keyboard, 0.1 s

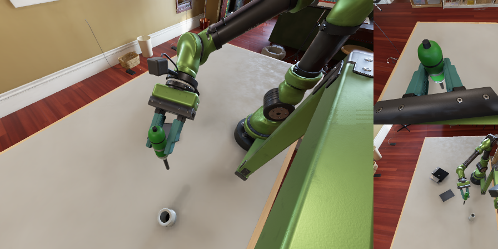R -56 257 134, -32 54 -78, -93 -1 37, 31. Camera 537, 0 81 59, 100 0 0

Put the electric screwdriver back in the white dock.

> r3 s21 q2 x31
